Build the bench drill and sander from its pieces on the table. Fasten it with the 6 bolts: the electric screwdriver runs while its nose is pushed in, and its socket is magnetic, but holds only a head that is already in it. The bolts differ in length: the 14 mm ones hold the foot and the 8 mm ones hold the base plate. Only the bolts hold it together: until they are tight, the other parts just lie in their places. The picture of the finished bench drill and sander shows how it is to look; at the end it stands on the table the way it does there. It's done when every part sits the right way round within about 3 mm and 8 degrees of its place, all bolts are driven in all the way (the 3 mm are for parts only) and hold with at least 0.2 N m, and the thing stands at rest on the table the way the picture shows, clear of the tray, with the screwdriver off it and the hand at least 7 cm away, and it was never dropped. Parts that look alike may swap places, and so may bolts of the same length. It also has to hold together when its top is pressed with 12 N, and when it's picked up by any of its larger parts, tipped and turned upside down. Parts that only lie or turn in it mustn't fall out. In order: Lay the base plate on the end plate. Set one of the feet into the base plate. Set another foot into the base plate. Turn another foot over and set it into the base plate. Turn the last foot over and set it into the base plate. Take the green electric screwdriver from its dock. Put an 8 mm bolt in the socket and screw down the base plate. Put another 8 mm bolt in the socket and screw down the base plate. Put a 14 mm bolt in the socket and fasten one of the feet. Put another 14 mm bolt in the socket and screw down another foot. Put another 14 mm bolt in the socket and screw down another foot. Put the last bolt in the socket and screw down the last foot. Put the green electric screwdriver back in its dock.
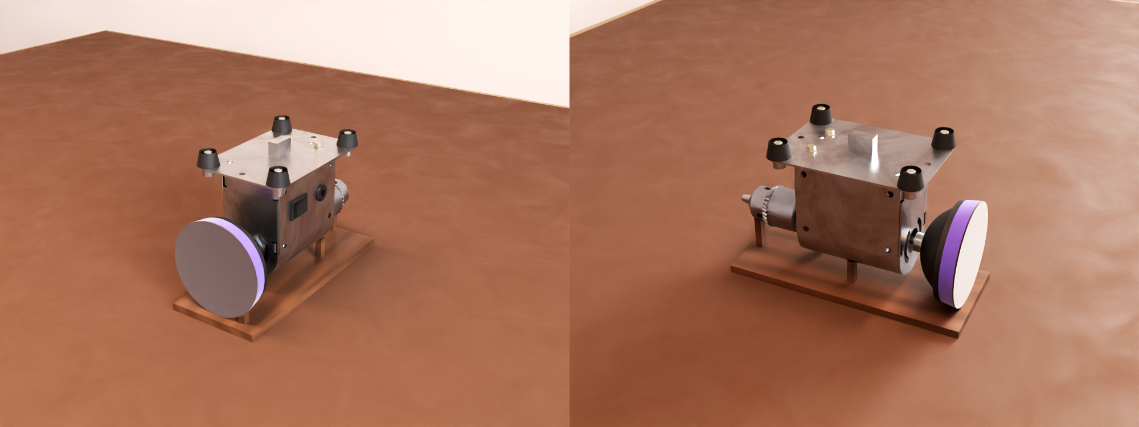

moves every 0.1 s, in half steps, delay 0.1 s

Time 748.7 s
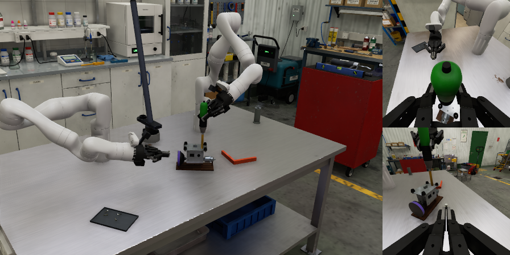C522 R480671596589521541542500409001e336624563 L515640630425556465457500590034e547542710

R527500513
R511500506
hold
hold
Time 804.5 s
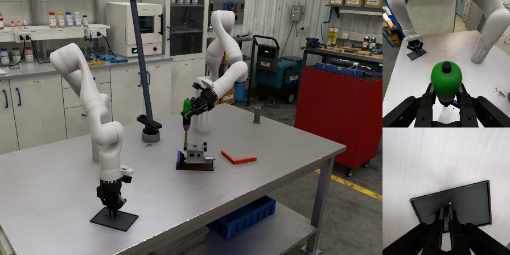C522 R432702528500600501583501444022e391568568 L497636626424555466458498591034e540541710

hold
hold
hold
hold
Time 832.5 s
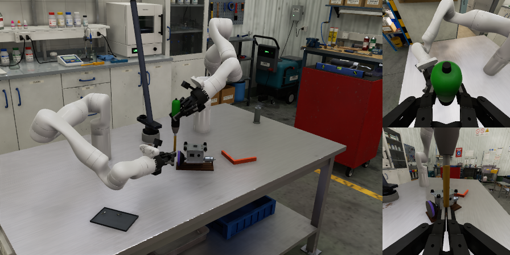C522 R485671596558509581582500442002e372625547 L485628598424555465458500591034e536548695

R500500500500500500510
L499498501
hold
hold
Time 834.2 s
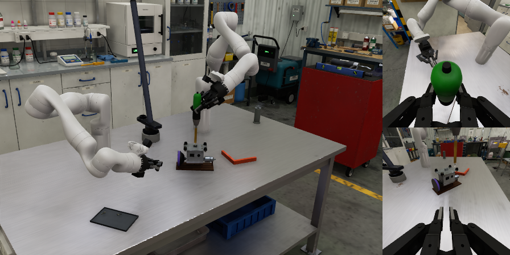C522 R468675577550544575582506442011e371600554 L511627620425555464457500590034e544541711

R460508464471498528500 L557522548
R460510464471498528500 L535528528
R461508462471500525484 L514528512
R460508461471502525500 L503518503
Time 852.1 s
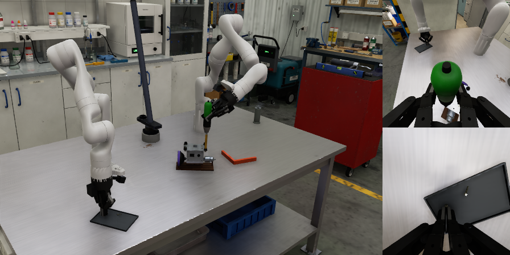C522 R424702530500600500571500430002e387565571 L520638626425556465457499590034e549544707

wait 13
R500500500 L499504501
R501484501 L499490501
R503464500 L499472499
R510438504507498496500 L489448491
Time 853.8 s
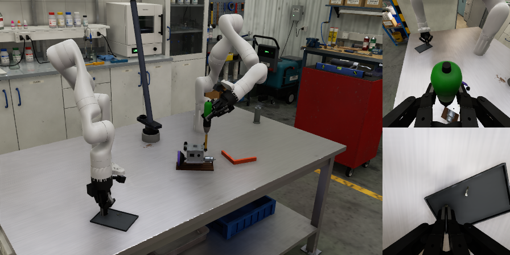C522 R424701531500600501571500430002e387565571 L520637626425556465457500590034e549544708

R517426515517498489500 L476424484
R523434525524498482500 L451436466
R530450532532496478500 L435456446
R539468543535496475500 L422472436
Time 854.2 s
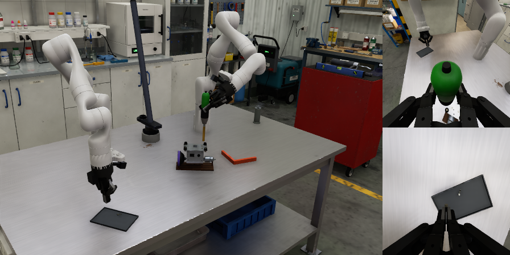C522 R427687533507599509572501431002e381561575 L515626622425556465457500590034e545541711

R548476548535496475500 L427480435
R553484552532496475500 L425486436
R552488555532496475500 L424488435
R554490556532496475500 L425490439
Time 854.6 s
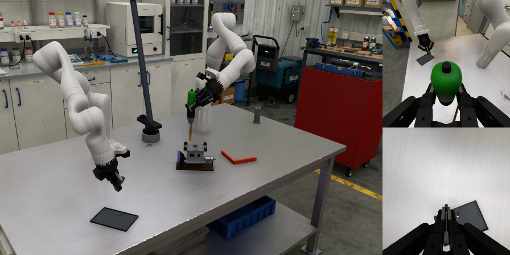C522 R438681545525590535575505434002e373571569 L497621607425556465458499591034e538544703

R552490558533496474500 L433498445
R554490556533498474500 L457514464
R554488554532498475500 L481530483
R557486556530496474500 L500524494
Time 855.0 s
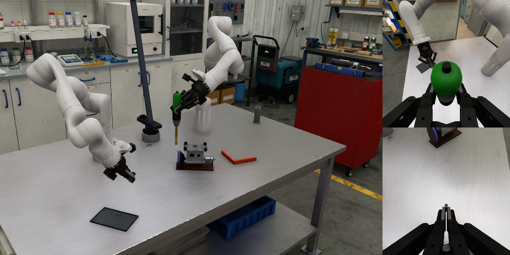C522 R448679555537577552577505437002e370580563 L485622598425556466458499591034e535547697

R557484559530496474500 L503510500
R555486558530498474500
R558486558530498474500 L499498501
R557484556530498474500
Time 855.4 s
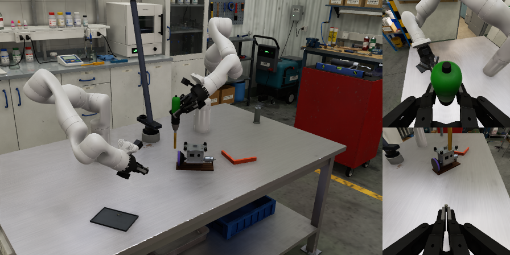C522 R461675568549552570580504440002e368597555 L485625597425556465458500591034e535548696

R557482556530498474500 L500498500
R555486555530500474500
R554488556529500475500
R554490565526500478500
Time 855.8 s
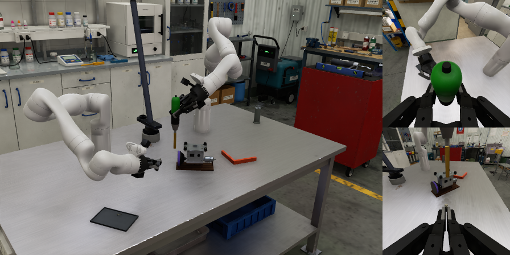C522 R472672579555529578581502442002e369609551 L485625597425556465458500591034e535548696

R554492571520500481500
R547498563513500488500
R533500546
R518500524
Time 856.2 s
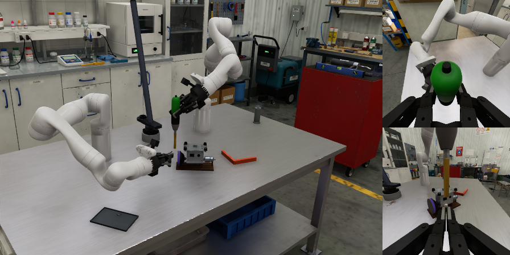C522 R484670594557509582582500443002e373624547 L485625597425556465458500591034e535548696

hold
hold
R499500499
hold
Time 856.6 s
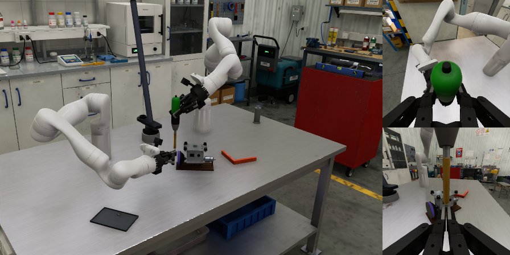C522 R485670596557509581582500442002e373624547 L485625597425556465458500591034e535548696

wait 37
L501502501
L503504503
L501506501
L501506499
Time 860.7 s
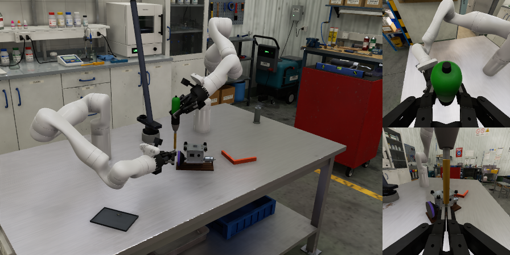C522 R485670596557509581582500442002e373624548 L485626597425556465458500591034e535548696

hold
L499502501
L497500503
L496498504
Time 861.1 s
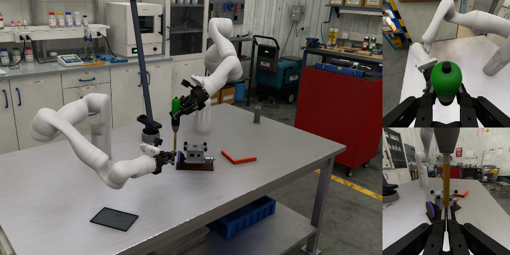C522 R485670596557509581582500442002e373624548 L485627597425556465458500591034e535548696

L494496503
hold
hold
hold
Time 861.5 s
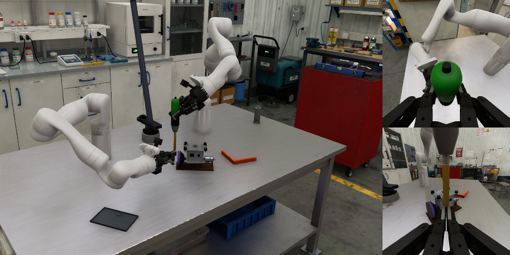C522 R485670596557509581582499443002e373624548 L484627597425556465457500591034e535548696

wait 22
R500502500500500500514
R500502500500500500510
L499496501
hold
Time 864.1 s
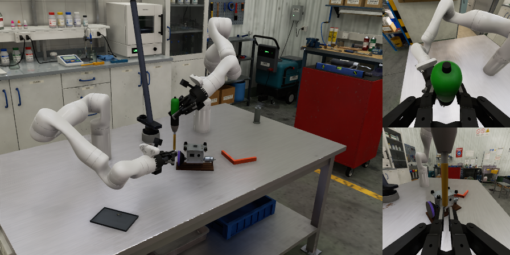C522 R485671596557509581582499442015e373624547 L483626598425556465458500591034e535548696

hold
L503498500
hold
hold
hold
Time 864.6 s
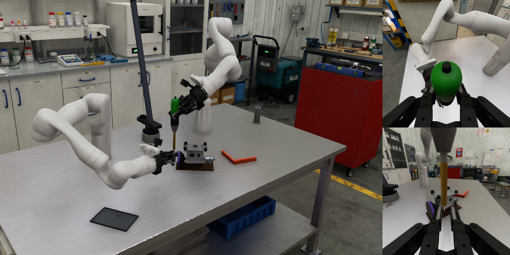C522 R485671596557509581582499443016e373624547 L484626598425556465458500591034e535548696

R492500488 L505492509
R481500471501500501495 L512484521
R471502455503502509500 L522482546
R469502453504504521500 L527488569
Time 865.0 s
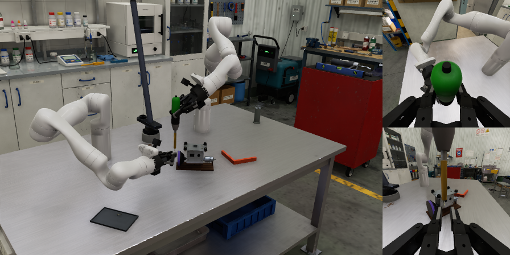C522 R483671593557509581582500442016e372624548 L485625600425555465458500591034e535546698

R470502457508504531500 L528496587
R474504467509504536500 L528500595
R481506477508506537500 L525506598
R486504480508506537500 L525508595
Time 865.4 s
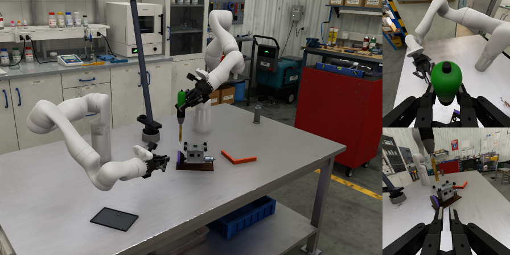C522 R476672584557518580577522440011e372613550 L491624619425555464457500590034e537538715

R488504481508508537500 L520514594
R488506481508508537500 L518520588
R483506480508510537500 L513528565
R483506480508510537500 L508534531
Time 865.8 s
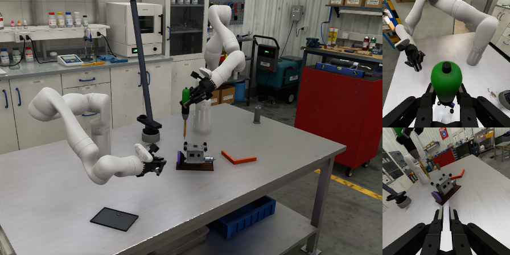C522 R474673579556529578564545438011e375602552 L496628638425555464457500590034e536534726

R482506478508512537500 L504528510
R485504481506512536500 L501514501
R485504478506514536500
R486504477506516536500
